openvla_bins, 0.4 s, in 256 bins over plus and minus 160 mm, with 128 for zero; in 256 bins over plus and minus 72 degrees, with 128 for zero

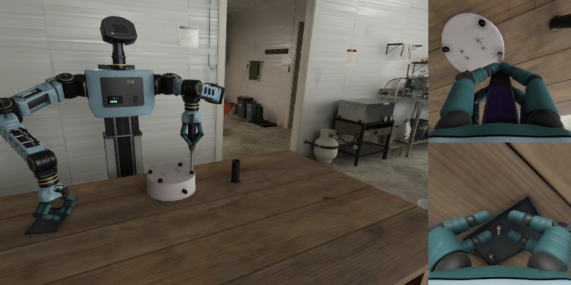R -552 275 908, 15 96 22, -43 27 -86, 23, tips 19 -20 109, 19 20 109, -19 20 109, -19 -20 110. L -95 -5 1065, -3 96 30, 99 -1 12, 0, tips 20 6 128, 19 -7 129, -19 -7 129, -19 10 130. Base. Camera 1320, 2 -95 -30

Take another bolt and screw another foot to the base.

128 128 128 128 128 128 53 128 128 128 128 128 128 128 128 128 128 128 128 128 129 125 128 128 128 0 128 128 128 128 128 128 128 128 128 128 128 128 128 128 128
